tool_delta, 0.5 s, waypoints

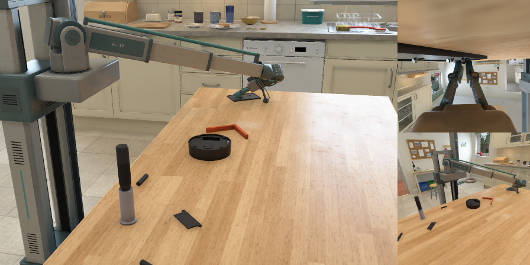R 185 649 2235, -76 54 36, -44 0 -90, 8. Base. Camera 674, -1 36 93, 100 2 0

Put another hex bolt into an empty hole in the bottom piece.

R470507480500501504492
